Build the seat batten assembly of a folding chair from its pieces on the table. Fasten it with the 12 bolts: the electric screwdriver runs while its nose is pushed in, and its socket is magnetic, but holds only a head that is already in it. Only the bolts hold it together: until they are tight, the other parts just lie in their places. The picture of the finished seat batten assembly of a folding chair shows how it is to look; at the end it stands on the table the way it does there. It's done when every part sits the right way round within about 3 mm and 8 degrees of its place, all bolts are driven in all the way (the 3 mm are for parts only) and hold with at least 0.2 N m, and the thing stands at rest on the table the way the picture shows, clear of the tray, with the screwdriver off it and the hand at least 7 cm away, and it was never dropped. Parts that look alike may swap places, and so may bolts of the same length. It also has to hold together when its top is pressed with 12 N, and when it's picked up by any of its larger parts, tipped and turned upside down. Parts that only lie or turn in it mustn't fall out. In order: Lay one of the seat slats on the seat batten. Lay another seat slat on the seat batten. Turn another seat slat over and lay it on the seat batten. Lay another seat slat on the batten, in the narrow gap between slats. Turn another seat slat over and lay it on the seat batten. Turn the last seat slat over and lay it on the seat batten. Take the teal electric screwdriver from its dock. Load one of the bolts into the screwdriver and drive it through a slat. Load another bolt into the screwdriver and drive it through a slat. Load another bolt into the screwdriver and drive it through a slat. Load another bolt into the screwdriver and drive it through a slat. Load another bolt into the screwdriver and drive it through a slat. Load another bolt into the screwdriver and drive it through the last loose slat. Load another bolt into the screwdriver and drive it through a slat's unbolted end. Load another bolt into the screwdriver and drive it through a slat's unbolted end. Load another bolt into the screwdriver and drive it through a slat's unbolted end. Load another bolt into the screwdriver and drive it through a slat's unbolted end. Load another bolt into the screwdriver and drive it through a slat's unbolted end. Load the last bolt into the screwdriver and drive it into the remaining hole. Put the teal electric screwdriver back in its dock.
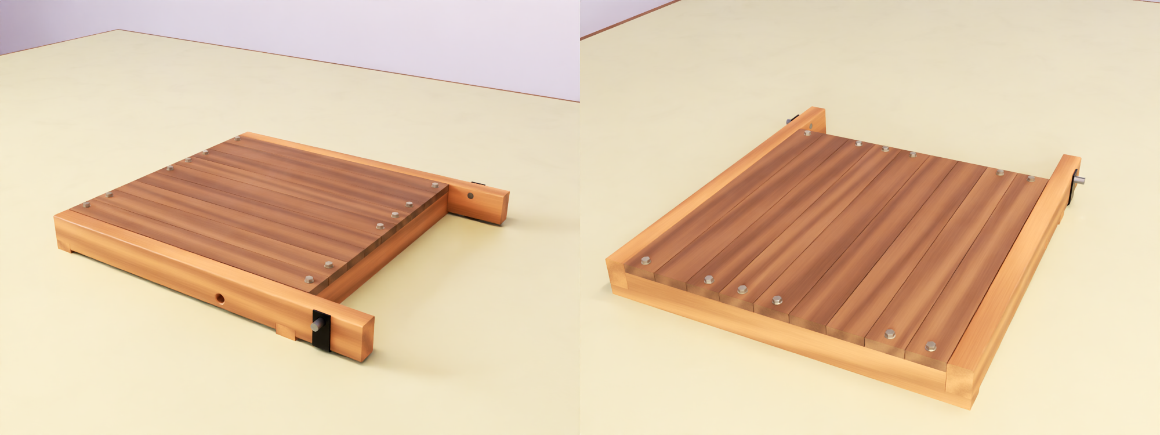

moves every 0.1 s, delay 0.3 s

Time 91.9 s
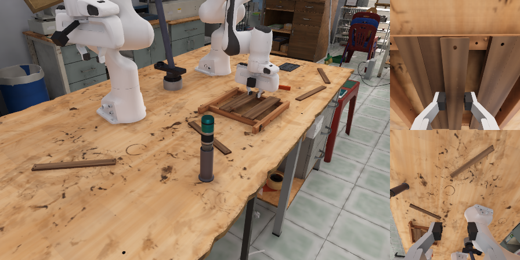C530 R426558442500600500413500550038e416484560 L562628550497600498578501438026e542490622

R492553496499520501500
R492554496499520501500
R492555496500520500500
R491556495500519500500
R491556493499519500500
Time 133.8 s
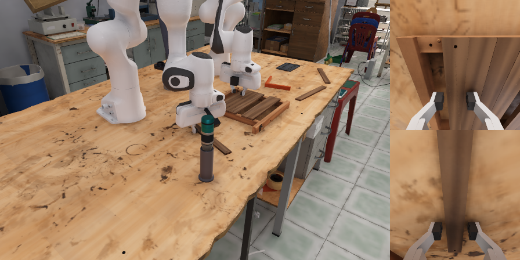C530 R502638489500600500415500447038e463487500 L546631563499600499578500438033e540487626

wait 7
R500500500500500500496
hold
R500500500500500500496
R500500500500500500496
hold
R500500500500500500496
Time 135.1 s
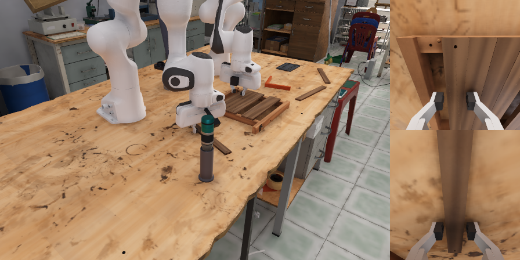C530 R502638489500600500415500447034e463487500 L546631563499600499578500438033e540487626

hold
R500500500500500500496
hold
hold
hold
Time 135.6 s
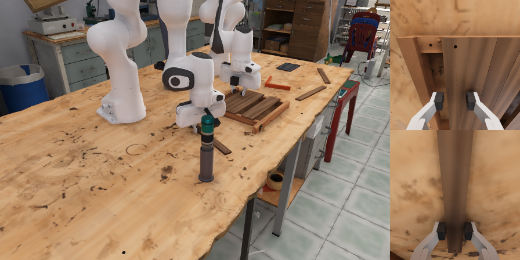C530 R502638489500600500415500447027e463487500 L546631563499600499578500438033e540487626

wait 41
R500498500 L500499500
R500491501 L501492500
R500482501 L502484500500499500500
R503470501500498499500 L506473501500495500500
R506463502500495500500 L511466502500490500505
R515466511500482500500 L523472503500478500500
R527476522500467500500 L536486506501465500500
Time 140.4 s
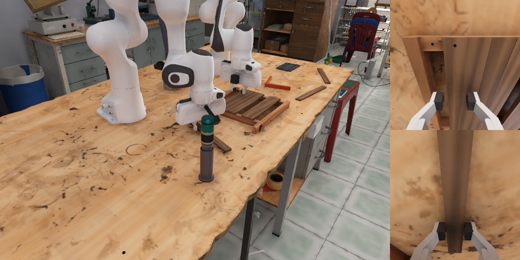C530 R502635489500600500415500447027e459484501 L546628563499600498579500438033e539485629

R536485528500458500500 L543497509501457501500
R541491528500456499500 L544499509500456501500
R542495529500456499500 L544500509500456500500
R543494530500456499500 L545499508501456500500
R542493530500456499500 L545499506501456500500
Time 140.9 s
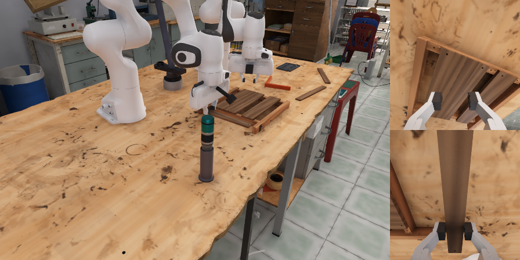C530 R512620497501600500444500417027e448478513 L560617565500600498598500481038e540480639

R541494530501456499500 L545499505500456500500e507504493
R540494531501456499500 L544500506500456500500
R541493531501457498500 L543500506500457500500
R538499529501460498500 L544500506500457500500
R532509525500465499500 L545500506501457500500
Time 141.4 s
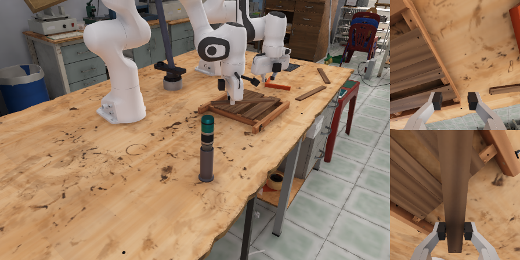C530 R534617512502600501522500403027e456481508 L583617569500600499581500559038e544481637

R521520516500478499500 L546500508501456500500
R510526506500491499500 L547500509500456500500
R502525500 L547500510500456499500
R499518500 L545501510500457500500
R500509501 L542504508500459500500
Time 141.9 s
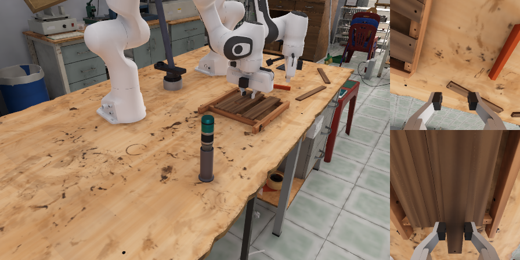C530 R551620526501600502578500437027e469490501 L606617573500600500514500599038e549485633

R500504500 L540509507500463500500
L527518504500475500500
L512525502500488499500
L501524499
L499517499
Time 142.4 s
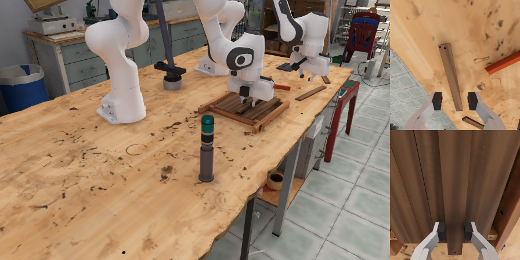C530 R552628526502600502578500438027e474495499 L629619578499600500441499581038e556491626

L499508499500501500500
L499503499
hold
hold
hold
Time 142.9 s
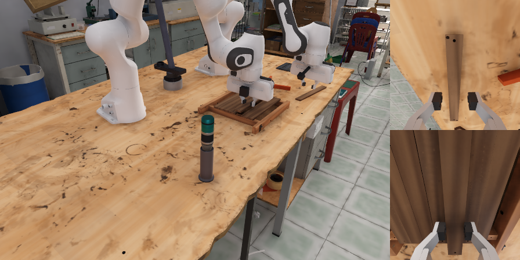C530 R552628526502600502578500438027e474495499 L632628578500600501432499574038e560497620

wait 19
R500500500500500497500
R501500500499500494500
R501500501498500492500
R501500501498500492500
R500500501498500493500
R501499501499500495500
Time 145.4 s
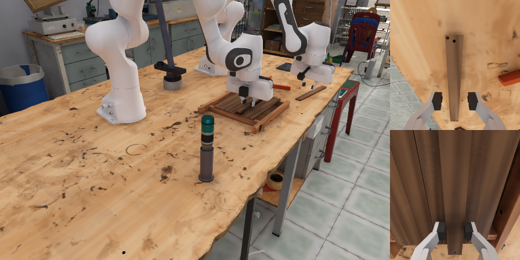C530 R552628526506600502578496438027e474494500 L632628578500600501433499574038e560497620

R501500501499500496500
R501501500499500496500
R500502500499500497500
R500503501500500498500
R499503501500500499500
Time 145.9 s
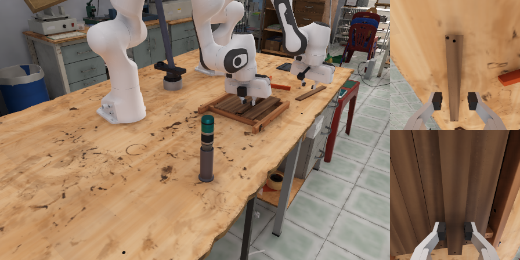C530 R552627527517598499577486438027e475493505 L632628578500600501433499574038e560497620

R498503501
R499502501501500501500
R500501500502500502500
R500501500503500502500
R499500501502500502500
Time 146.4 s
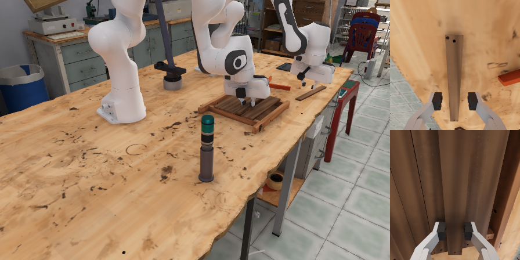C530 R552629527521598498577483438027e476493507 L632628578500600501433499574038e560497620

R499501501502500503500
R499501500503501504500
R499501499504501504500
R500501499503500504500
R500501500503500504500
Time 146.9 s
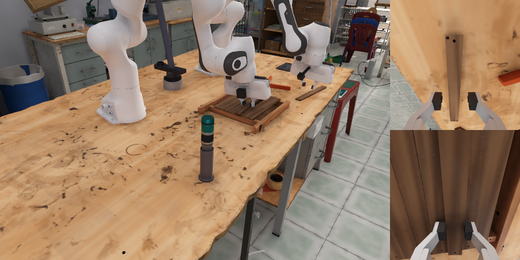C530 R552629527517599502578488438027e476494503 L632628578500600501433499574038e560497620

R500500501504500504500
R500501500503500504500
R500502500500500503500
R500503500498500501500
R501503501498500501500
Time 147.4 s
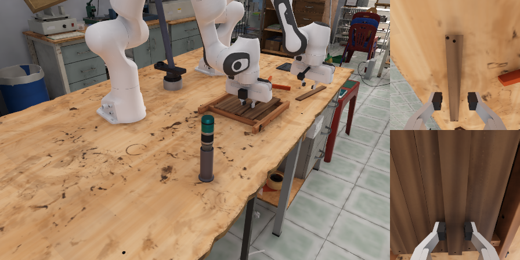C530 R552629527509599508578498438027e475496497 L632628578500600501433499574038e560497620

hold
hold
hold
hold
hold
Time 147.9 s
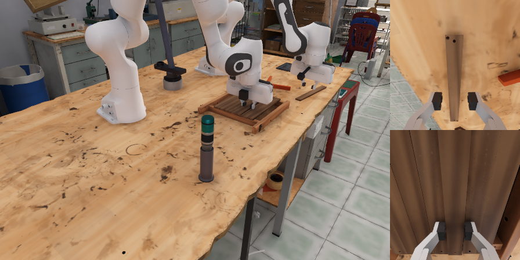C530 R552631527505600507578500437027e476497497 L632628578500600501433499574038e560497620

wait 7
R500500500500500500514
R500500500500500500507
hold
hold
hold
hold
hold
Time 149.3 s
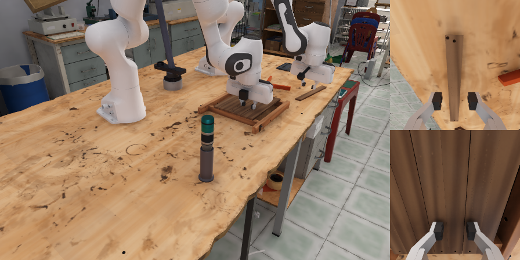C530 R552631527506600506578500437034e476497497 L632628578500600501433499574038e560497620

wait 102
L503503502
L508507506
L515512513
L520514518
L518515517
L513514512
L507513506
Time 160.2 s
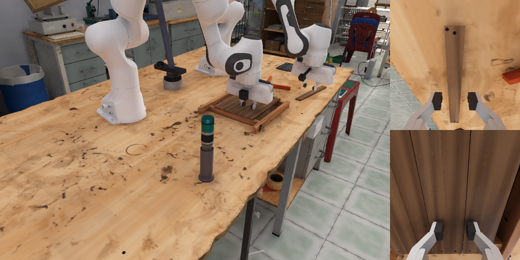C530 R552631527506600506578500437034e476497497 L635631580500600501433499574038e563499619

R500500500 L503511503e503508494
L499507500
hold
hold
hold
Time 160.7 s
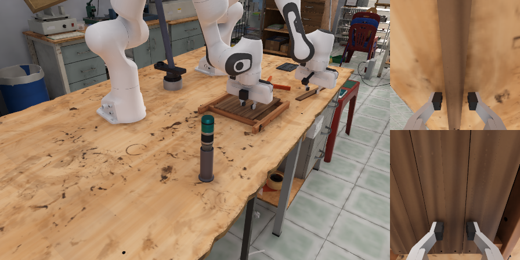C530 R552631527506600506578500438034e476497497 L641638586499600501433499574038e568504618

L500500500500501500500
hold
hold
hold
hold
hold
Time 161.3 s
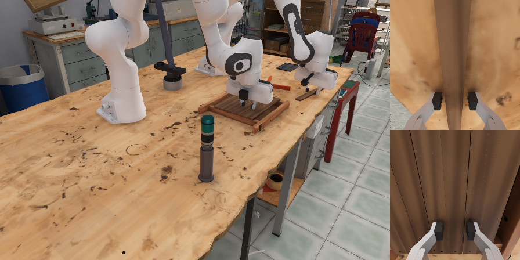C530 R552631527506600506578500437034e476497497 L641638586500600501433499574038e568504617

hold
L500500500500500500496
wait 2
L500500500500500500496
hold
L500500500500500500496
hold
L500501500500500500496
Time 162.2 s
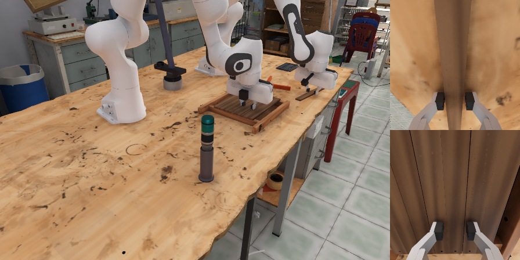C530 R552631527506600506578500437034e476497497 L641638586500600501433499574030e568504617

hold
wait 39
R500496499 L500497501
R500489499 L500490501
R500478499 L500478499
R500467500 L499466495499500501500
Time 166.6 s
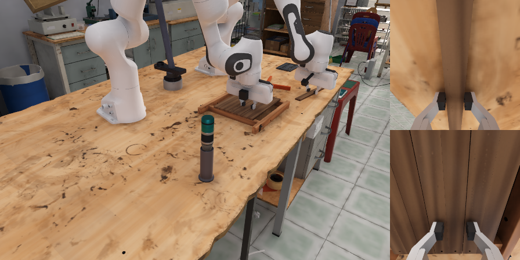C530 R552631527506600507578500438034e476497497 L641638586500600500433499574026e568504617

R502457499501499498505 L493459490495502503500
R507450498502499497500 L483460483490504508500
R512447497502500495500 L475464477485506512500
R516445499503500495500 L470468471482507515500
R516446500503499494500 L468470468480508516500
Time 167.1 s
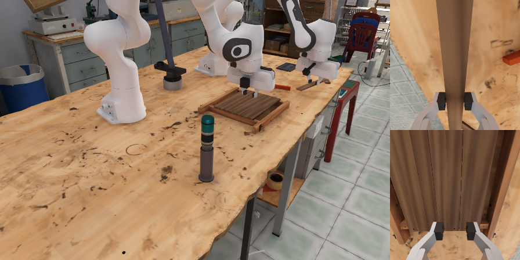C530 R553615527508599507579498438036e467490499 L639624583497600496435501576026e564497623

R514448499504499494500 L467470467480508516500
R513450498503499494500 L466469467480508516500
R515449497503499494500 L465469466480508516500
R515448498503499494500e482493560 L464470467480508516500
R514448499503500494500 L465468467479508516500
